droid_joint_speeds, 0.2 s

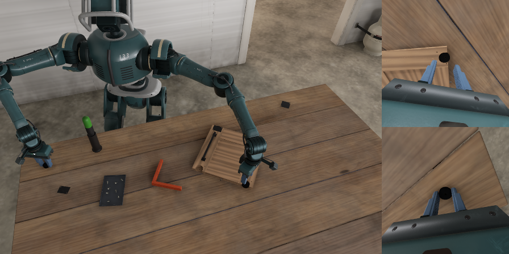R joints 97 47 -122 95 -87 63 45, 472 -270 775, -1 -1 -100, 1 -100 1, 30. L joints 93 65 -113 43 -74 77 34, 458 639 830, 0 -1 -100, 85 -53 1, 42. Torso joints 327. Base. Camera 1144 486 1847, -68 -9 -73, -13 99 0

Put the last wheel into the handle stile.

[0.05, 0.05, 0.07, -0.01, 0.11, 0.05, -0.15, 0.76, 0.10, 0.05, 0.08, 0.13, 0.10, 0.22, 0.02, 0.61, 0.000, 0.000, 0.000, 0.00]
